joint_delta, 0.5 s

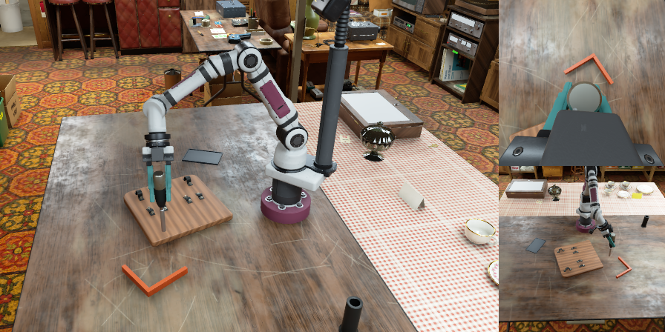R joints 41 25 96 17 68 -117, 405 -191 215, 39 32 -86, 62 -78 0, 32. Camera 1142 506 932, -74 -42 -52, -51 86 3

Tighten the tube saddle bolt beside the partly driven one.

R664485548514476471468
